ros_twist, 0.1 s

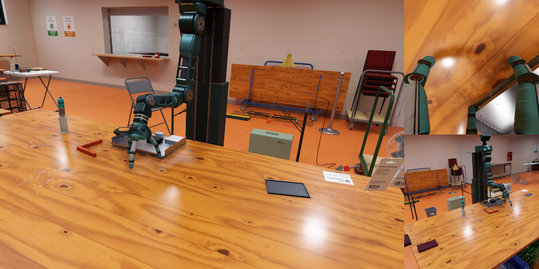R 476 2 20, 1 -1 -100, -95 -31 -1, 148, tips 0 -84 153, 73 42 153, -72 41 153. Base. Camera 1225 714 494, -83 -45 -34, -49 87 5

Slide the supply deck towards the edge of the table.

twist: {linear: {x: 0.000, y: 0.000, z: 0.000}, angular: {x: 0.00, y: 0.00, z: 0.00}}
gripper: {position: 0.148}
thumb: {thumb_x: 0.000, thumb_y: 0.000, thumb_z: 0.000}
index: {index_x: 0.000, index_y: 0.000, index_z: 0.000}
middle: {middle_x: -0.010, middle_y: 0.000, middle_z: 0.000}
cmd_vel: {linear: {x: 0.000, y: 0.000}, angular: {z: 0.00}}
